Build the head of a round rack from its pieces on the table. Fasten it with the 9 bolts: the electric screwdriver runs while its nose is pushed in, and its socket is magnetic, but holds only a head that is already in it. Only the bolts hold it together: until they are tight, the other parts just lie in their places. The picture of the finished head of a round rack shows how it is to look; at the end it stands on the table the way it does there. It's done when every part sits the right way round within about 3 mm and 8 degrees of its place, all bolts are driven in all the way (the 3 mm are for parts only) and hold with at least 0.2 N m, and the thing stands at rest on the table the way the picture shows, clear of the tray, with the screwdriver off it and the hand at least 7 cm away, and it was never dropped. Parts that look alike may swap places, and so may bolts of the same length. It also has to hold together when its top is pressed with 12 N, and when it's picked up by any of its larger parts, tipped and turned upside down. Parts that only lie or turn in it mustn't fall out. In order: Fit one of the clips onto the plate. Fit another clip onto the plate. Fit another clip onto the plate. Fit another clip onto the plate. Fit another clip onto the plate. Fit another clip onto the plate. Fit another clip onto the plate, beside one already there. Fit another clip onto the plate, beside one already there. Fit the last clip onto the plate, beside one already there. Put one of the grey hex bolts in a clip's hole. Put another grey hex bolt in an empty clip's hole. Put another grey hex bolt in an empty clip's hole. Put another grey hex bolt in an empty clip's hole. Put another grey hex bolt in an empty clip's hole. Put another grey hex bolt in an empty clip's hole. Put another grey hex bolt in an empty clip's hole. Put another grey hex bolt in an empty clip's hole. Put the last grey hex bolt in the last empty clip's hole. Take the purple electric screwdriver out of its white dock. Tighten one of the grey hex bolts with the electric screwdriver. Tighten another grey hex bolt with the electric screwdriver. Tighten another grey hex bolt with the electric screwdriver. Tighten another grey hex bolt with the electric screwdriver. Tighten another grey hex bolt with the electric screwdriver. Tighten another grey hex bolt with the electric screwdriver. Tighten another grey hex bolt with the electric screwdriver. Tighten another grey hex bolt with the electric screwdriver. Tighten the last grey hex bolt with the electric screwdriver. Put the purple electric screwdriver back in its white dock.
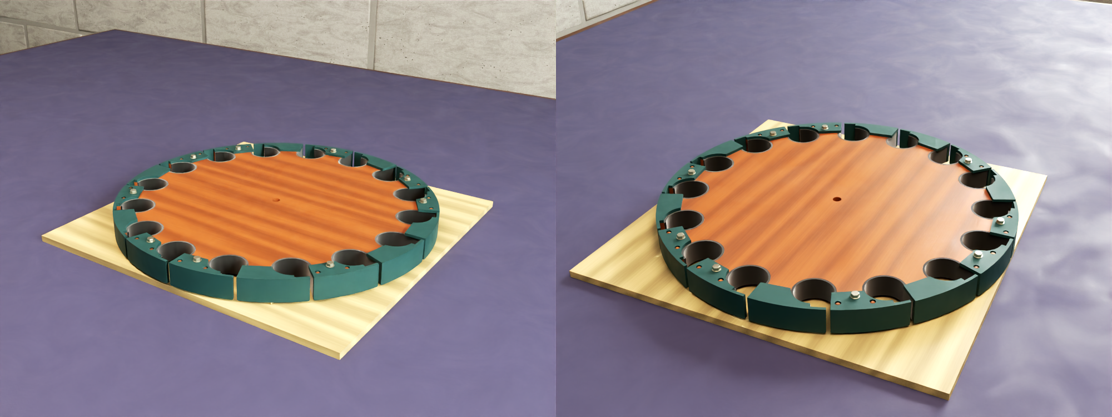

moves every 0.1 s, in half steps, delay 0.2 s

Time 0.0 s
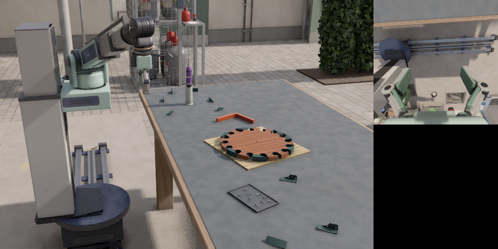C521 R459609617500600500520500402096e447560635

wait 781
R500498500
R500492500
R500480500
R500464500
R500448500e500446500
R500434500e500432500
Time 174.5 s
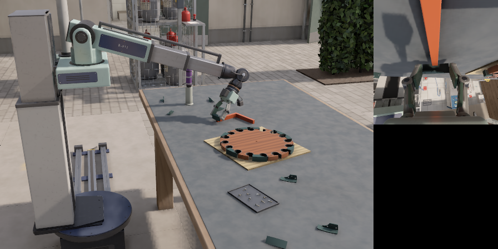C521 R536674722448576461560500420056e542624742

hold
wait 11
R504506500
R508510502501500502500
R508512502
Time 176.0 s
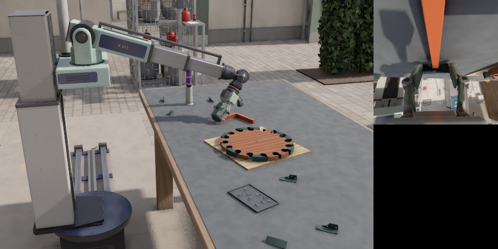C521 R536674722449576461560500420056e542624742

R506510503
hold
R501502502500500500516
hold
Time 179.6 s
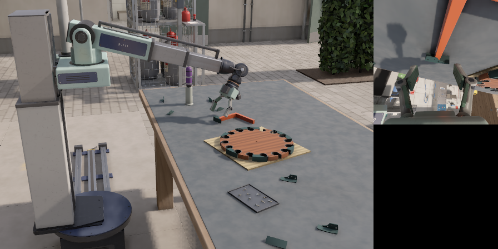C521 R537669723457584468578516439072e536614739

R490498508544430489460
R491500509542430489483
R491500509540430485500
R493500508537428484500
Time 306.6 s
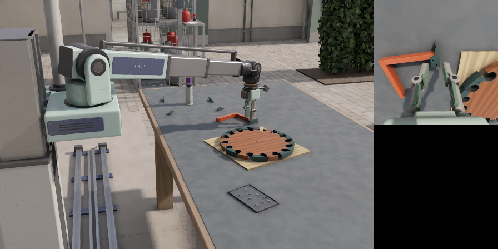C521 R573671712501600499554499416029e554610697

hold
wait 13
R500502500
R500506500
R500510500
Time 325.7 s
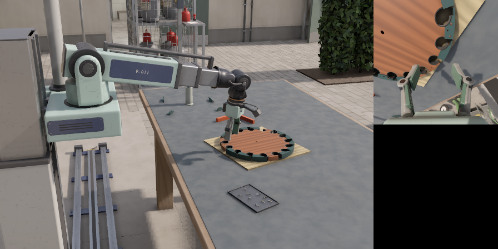C521 R541659636488599505450498414069e524598626

R433488628512496526500
R433490623511496524500
R433488619511496524500
R435488613511496524500
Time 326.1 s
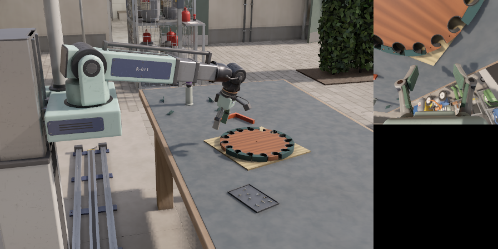C521 R530656657474596511452497412072e522598641

R435492615513496525500
R439498618513496525500
R438504621513496525500
R438506621511496524500
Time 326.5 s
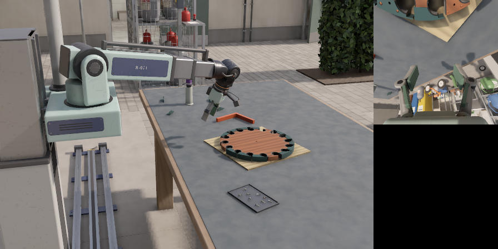C521 R519655676461591515455496411072e520599655

R436506620511496524500
R435504622513496523500
R437506621513498523500
R437506621513498523500
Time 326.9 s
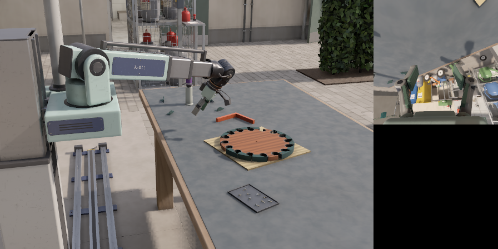C521 R509655695449584520458496410072e518603671

R438510621513498523500
R437516619513496525500
R437522619513498525500
R437528619513498525500
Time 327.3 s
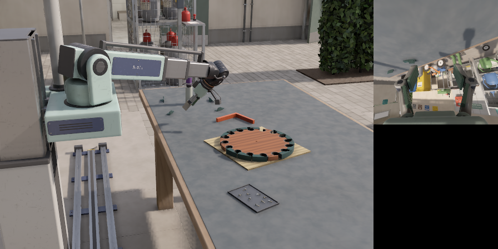C521 R499656715439576524460496408072e515609687

R439530622513498525500
R441534621513498525500
R444542615513498523500
R447548600512498518500
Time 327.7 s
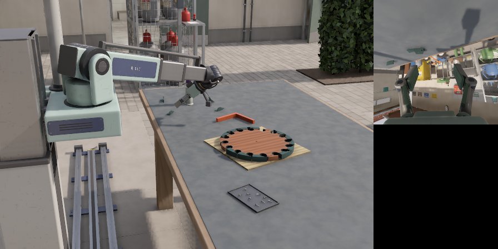C521 R488661735429564528462498408072e512619703

R460554572509500513500
R476552543
R490540519
R498522508
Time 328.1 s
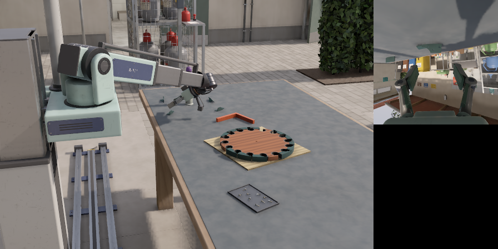C521 R480668751422555530463499407072e510631715

R499508503500500500500
hold
hold
hold
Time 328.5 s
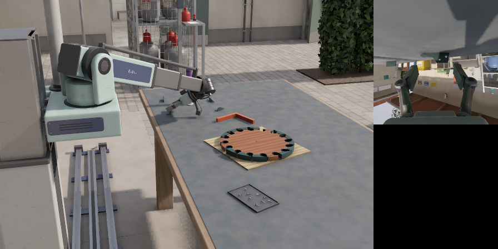C521 R480672752422554531463500407072e509633716

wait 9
R502508499
R503524501
R503534501
R503530501
R500518500500500500481
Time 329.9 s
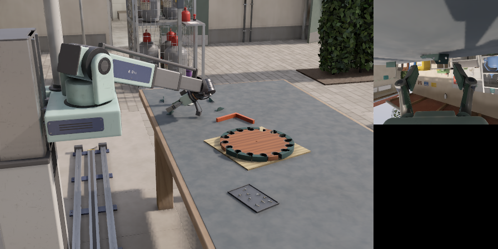C521 R480674752422554531463500407072e510636716

R500508500
hold
hold
hold
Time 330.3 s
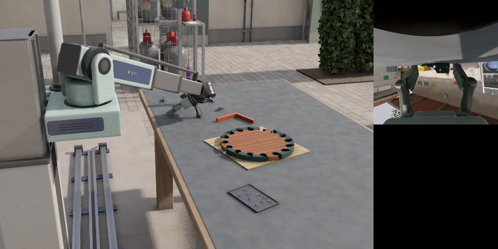C521 R480677752422554531463500407056e510638716

hold
R500500500500500500495
hold
hold
hold
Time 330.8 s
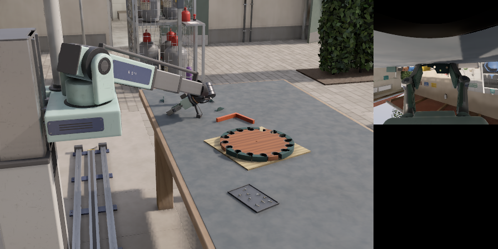C521 R480677752422554531463500407056e510638716

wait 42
R503488501
R504470500
R522450490492502493500
R546436479482502485500
R573438467472504474500
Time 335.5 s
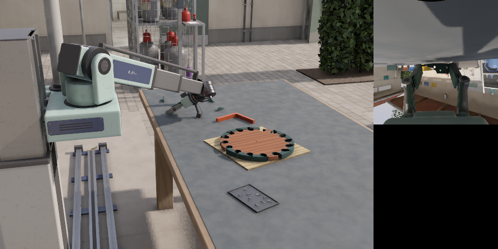C521 R481674752422555531463499407056e510634716

R594446460466506466500
R607460455463508461500
R614468449462510459500
R617474447462510459500
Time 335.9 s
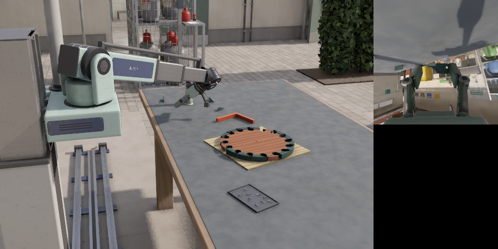C521 R495664746434572522459490409056e517618715

R620480448462510459500
R622486449464510458500
R622492449464512458500
R621496450465512457500
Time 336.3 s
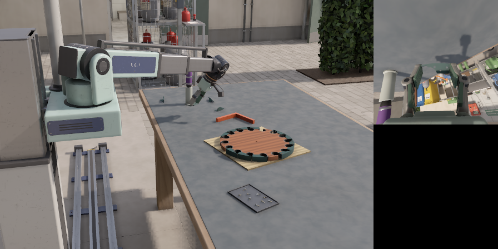C521 R514661737453588508450481415056e524606714

R617498452467512457500
R615502453467512457500
R615506453469512456500
R617508452469512456500
